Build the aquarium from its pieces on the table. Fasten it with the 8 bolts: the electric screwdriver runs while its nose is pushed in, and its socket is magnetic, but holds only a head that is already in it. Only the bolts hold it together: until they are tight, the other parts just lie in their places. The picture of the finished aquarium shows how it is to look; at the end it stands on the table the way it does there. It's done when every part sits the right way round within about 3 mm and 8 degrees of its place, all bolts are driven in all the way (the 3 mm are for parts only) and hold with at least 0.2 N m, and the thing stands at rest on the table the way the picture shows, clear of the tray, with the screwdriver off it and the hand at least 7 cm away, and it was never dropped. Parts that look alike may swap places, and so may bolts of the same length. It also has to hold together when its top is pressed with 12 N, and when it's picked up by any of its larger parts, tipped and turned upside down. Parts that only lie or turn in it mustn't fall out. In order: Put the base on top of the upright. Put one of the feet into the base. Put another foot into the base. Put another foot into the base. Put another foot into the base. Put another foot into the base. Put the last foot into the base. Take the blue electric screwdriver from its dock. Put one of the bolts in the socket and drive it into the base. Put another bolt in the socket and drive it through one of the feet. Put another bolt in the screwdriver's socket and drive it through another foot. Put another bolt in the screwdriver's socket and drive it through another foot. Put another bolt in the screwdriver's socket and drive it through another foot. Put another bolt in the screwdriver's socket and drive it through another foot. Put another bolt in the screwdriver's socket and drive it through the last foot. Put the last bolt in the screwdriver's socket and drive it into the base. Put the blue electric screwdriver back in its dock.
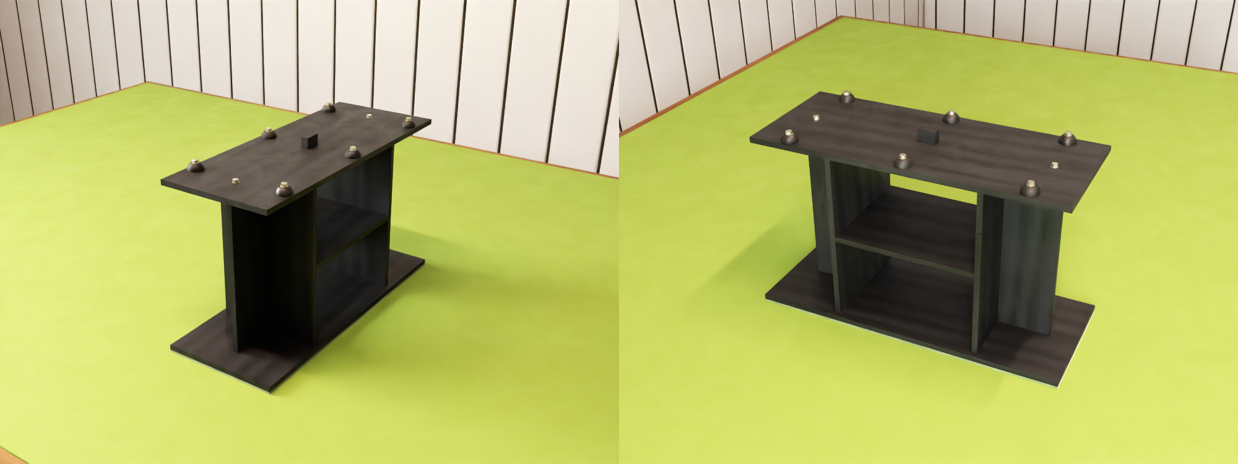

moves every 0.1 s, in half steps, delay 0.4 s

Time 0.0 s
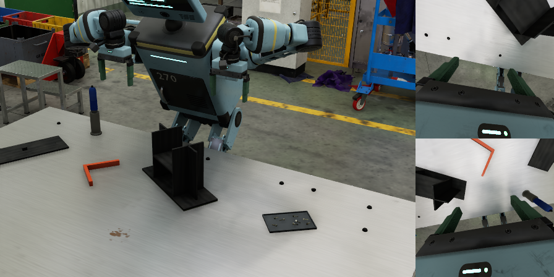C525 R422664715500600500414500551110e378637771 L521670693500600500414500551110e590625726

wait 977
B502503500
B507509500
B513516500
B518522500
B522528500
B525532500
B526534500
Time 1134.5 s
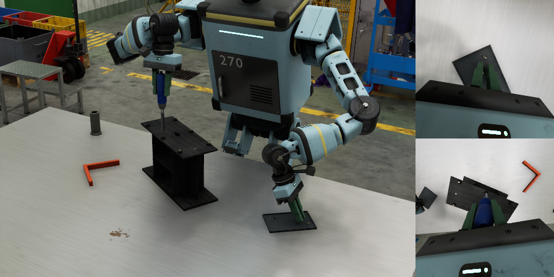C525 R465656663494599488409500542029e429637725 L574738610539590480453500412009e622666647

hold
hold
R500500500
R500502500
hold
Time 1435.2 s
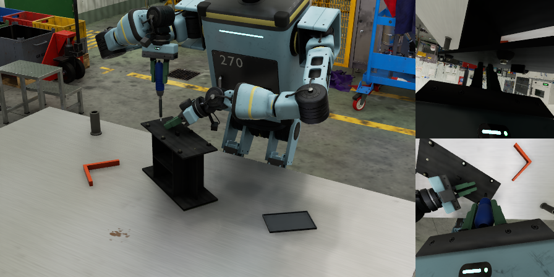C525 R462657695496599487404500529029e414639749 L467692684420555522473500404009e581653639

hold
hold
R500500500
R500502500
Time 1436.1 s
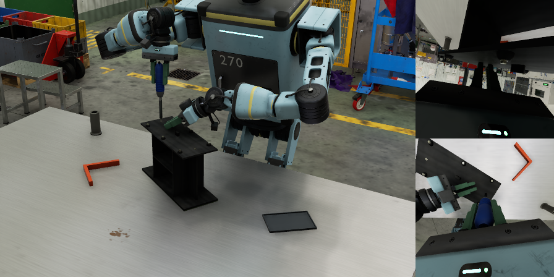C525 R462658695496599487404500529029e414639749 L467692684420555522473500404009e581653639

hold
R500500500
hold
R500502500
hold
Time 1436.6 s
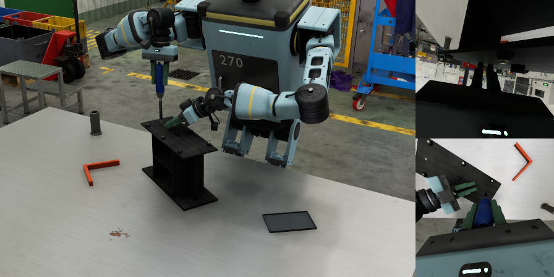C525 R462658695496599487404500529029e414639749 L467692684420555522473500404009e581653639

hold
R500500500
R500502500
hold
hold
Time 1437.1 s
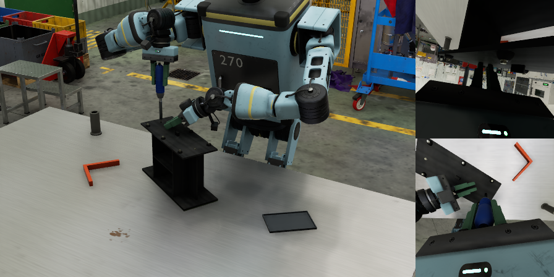C525 R462659695496599487404500529029e414640749 L467692684420555522473500404009e581653639

hold
hold
Re503510495
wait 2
R500500500
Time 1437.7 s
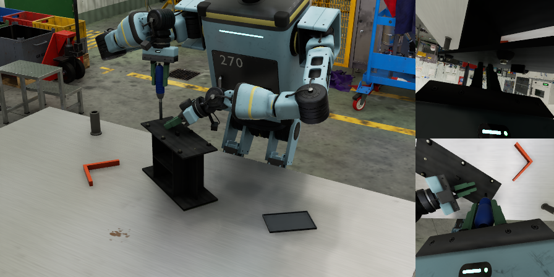C525 R462659695496599487404499529029e414640749 L467692684420555522473500404009e581653639

R500502500
hold
hold
R500500500
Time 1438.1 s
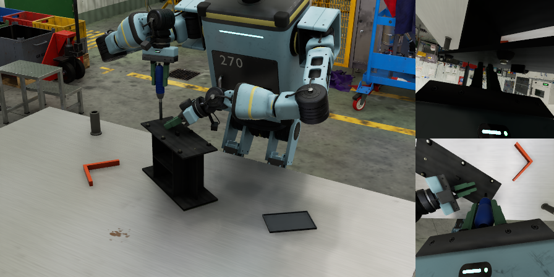C525 R462659695496599487404500529029e414641749 L467692684420555522473500404009e581654639

R500502500
hold
hold
R500500500
R500502500
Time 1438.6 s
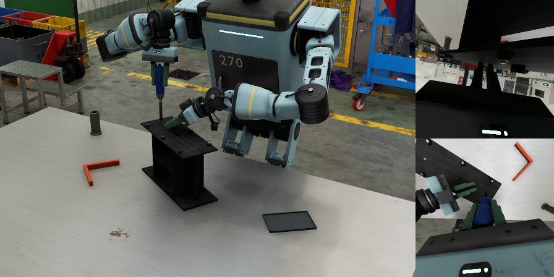C525 R462660695496599487404500529029e414641749 L467692684420555522473500404009e581654639

hold
hold
R500500498
R500502498
hold
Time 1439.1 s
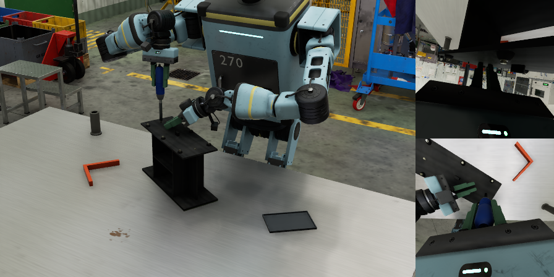C525 R462660695496599487404499529029e414642749 L467692684420555522473500404009e581654639

R500500500
hold
hold
hold
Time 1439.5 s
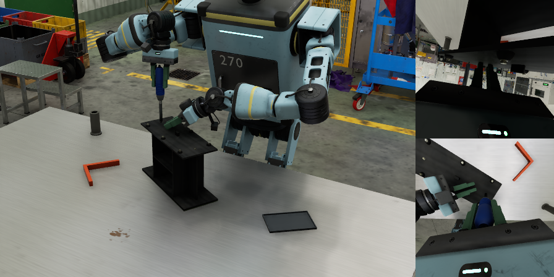C525 R462661695496599488404499529029e414642749 L467692684420555522473500404009e581654639

hold
hold
hold
hold
R500502500
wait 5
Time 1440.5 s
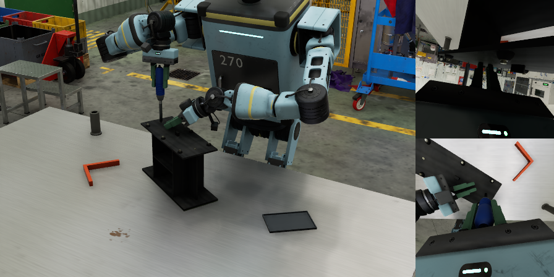C525 R462661695496599487404499529029e414642749 L467692684420555522473500404009e581653639

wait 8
R500506500
R500508500
hold
hold
hold
hold
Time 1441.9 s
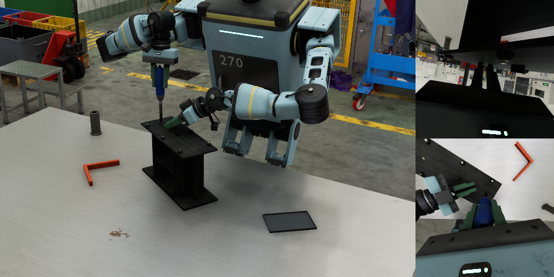C525 R462661695495599487404499529029e414642749 L467692684420555522473500404009e581654639

hold
Re504514499
R500508498
hold
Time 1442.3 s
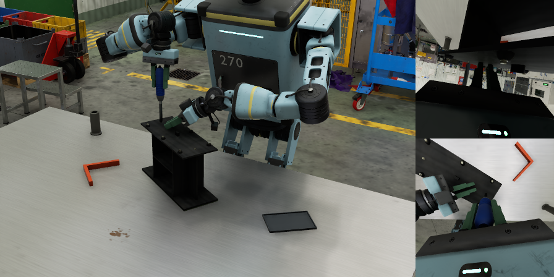C525 R462661695495599487404499529029e414642749 L467692684420555522473500404009e581654639

R500508500
R500508500
hold
hold
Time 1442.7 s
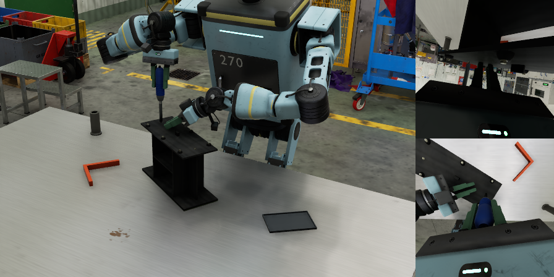C525 R462661695495599487404499529029e415644749 L467692684420555522473500404009e581653639

R500508500
hold
R500508498
R500508498 L500506498
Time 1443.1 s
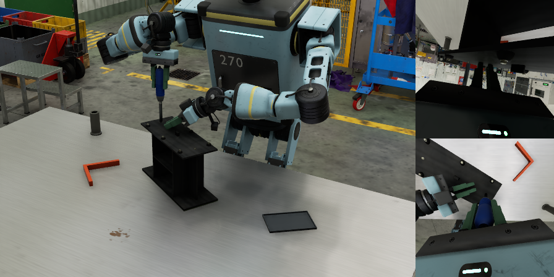C525 R462662695496599487404499529029e415644749 L467692684420555522473500404009e581653639

L500508498
R500508500 L500508500
hold
hold
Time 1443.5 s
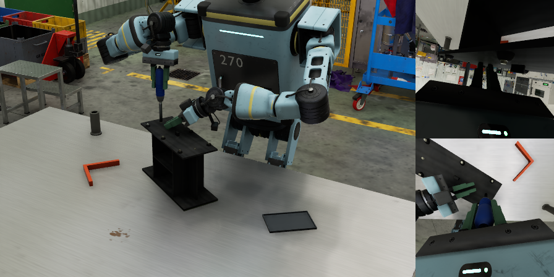C525 R462662695496599488404499529029e415644749 L467692684420555522473500404009e581653639

hold
R500510498
hold
R500508500 L500506500
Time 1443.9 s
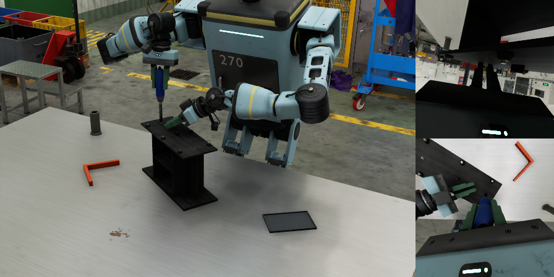C525 R462662695495599487404499529029e415644749 L468692684420555522473500404009e581653639

hold
hold
R500510500
L498508498
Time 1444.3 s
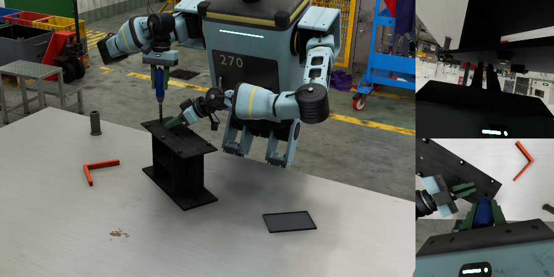C525 R462662695495599488404499529029e415644749 L467692684420555522473500404009e581653639

hold
L500508500
hold
R500510498
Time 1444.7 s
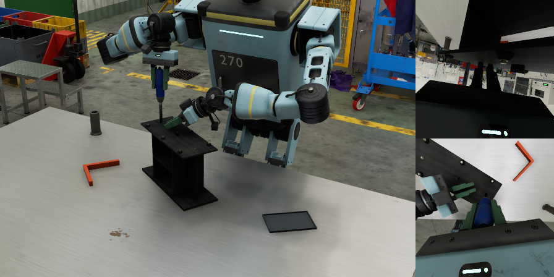C525 R462663695495599487404499529029e415644749 L467692684420555522473500404009e581653639

hold
hold
hold
hold
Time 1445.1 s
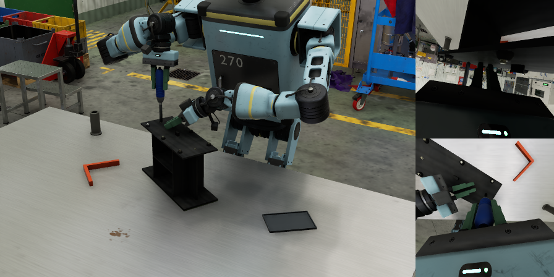C525 R462663695495599487404499529029e415644749 L467692684420555522473500404009e581653639

hold
hold
hold
hold
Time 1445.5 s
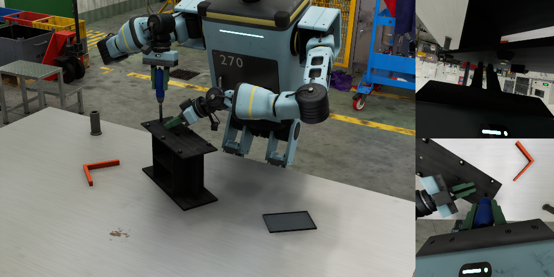C525 R462663695495599488404499529029e415645749 L467692684420555522473500404009e581653639

R500510498
hold
hold
hold
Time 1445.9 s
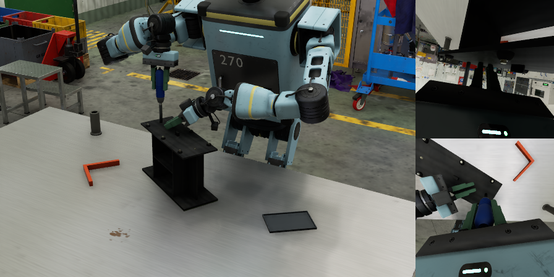C525 R462663695495599487404499529029e415645749 L468692684420555522473500404009e581653639

hold
hold
hold
hold
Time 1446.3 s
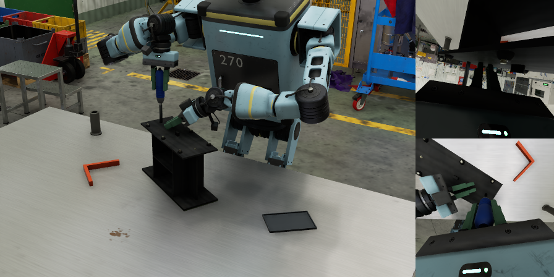C525 R462663695496599488404499528029e415645749 L467692684420555522473500404009e581653639

hold
hold
hold
hold
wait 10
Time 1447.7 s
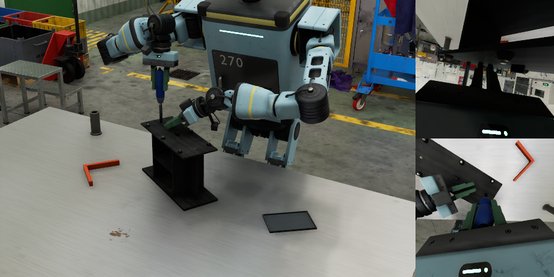C525 R462663695495599488404499529029e415645749 L467692684420555522473500404009e581653639

hold
hold
hold
hold
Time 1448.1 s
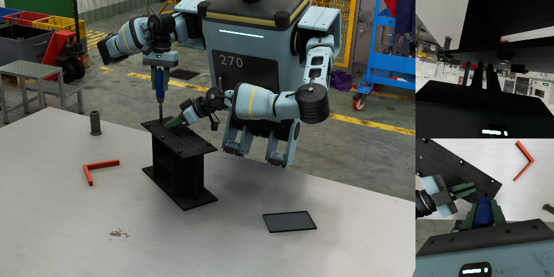C525 R462663695495599488404499529029e415645749 L467692684420555522473500404009e581653639

hold
hold
hold
hold
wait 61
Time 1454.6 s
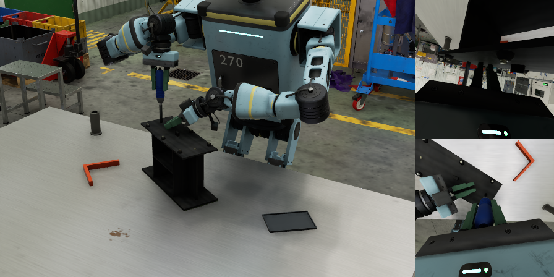C525 R462663695495599488404499529029e415645749 L467692684420555522473500404009e581653639

hold
hold
hold
hold
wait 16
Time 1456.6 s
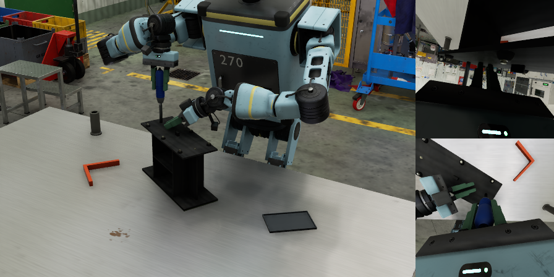C525 R462663695495599487404499529029e415645749 L467692684420555522473500404009e581653639

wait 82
R498506500
R498488500e493476504
R498464498e488444502
R498452500e488434502
R500448500e492438502
R500466500e494456501
R500480498
R498492498e498486502
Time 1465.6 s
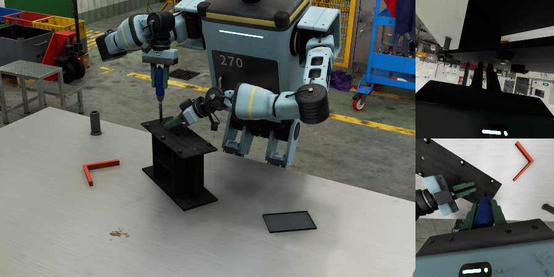C525 R461658695496599488404500529029e413635750 L467692684420555522473500404009e581653639

hold
hold
hold
hold
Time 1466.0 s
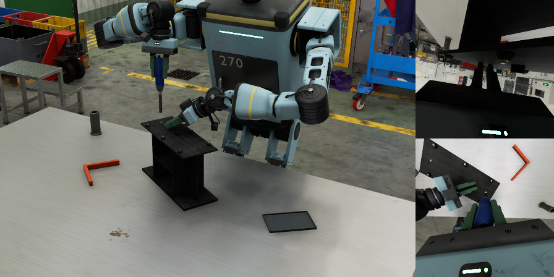C525 R462652695496599488404500529029e412629750 L467692684420555522473500404009e581654639

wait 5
L500504500
L500500500
hold
hold
hold
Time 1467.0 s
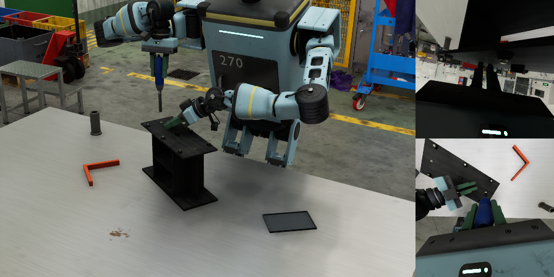C525 R461652695496599487404500529029e412629750 L467692684420555522473500404009e581653639

R498498502 L502498500
R481496508500502500500e493486524 L514486497
R458490516500506500500e484472550 L529474490500496498500
R436484527500512500500e479458578 L547466472499474494500
R418482537500514500500e478456594 L560466455500448488500
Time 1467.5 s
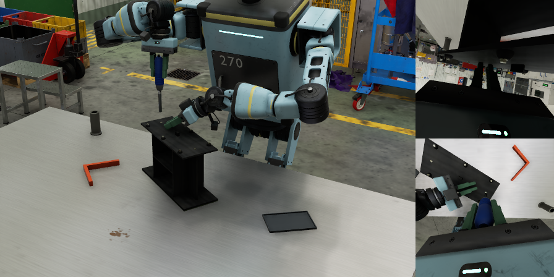C525 R461652695496599487404500529029e412629750 L467692684420556522473500404009e581653639

R408476539500516500500 L560470445499428484500
R408478539500516500500e490492582 L556486442500420482500
R406476539498516500500 L552488443505416483500
R411482536500514500500 L555492446507416484500
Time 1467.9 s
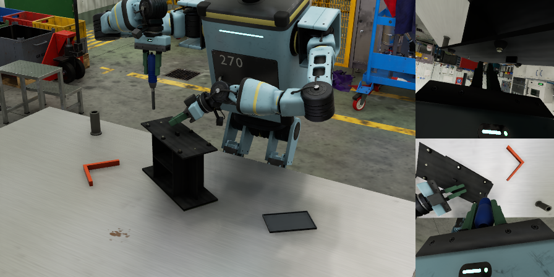C525 R451650699495599488406500535029e408621766 L475686680420559511486500401009e588653638

R431486530500512500500 L559494447509414484500
R455488519500508502500 L561494449511414484500
R473492509500504502500 L562494453514416487500e458490506
R483494505500502500500 L562494455516416489500e466458495
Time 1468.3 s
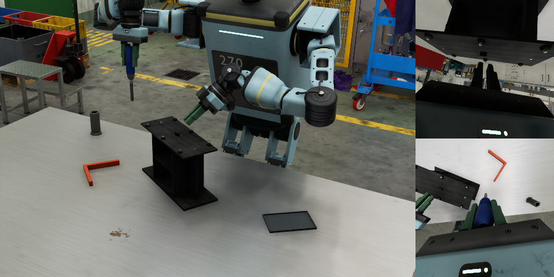C525 R431645708494599488411500546029e407620782 L487682668434569469543500410009e584656640

R492496502500502500500 L561492457516414491500e476422482
R498498500 L561490459517414495500e487402478
L560490462518416496500e502410479
L560492465520418500500e515432485
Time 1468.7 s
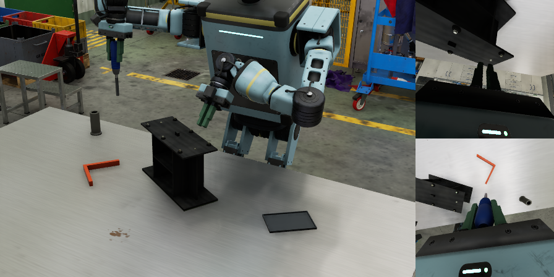C525 R422643712493599488413500550029e407620786 L501681658469578445588501452009e576653640

L559490468519416504500e528436486
L557490468518416507500e536432487
L555490469516416509500e543426489
L551490469515416511500e550426494
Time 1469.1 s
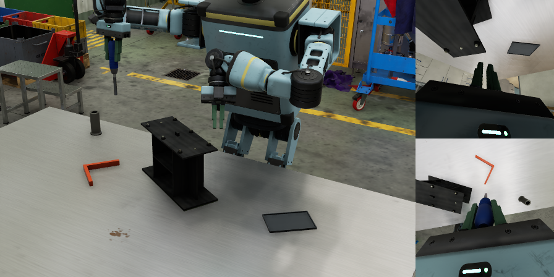C525 R421643712493599488414500551029e407620786 L514679649506585448599500512009e576635636

L549488468513416514500e556436497
L547490468511418516500
L547492468509418516500e573498496
L546490466505418517500
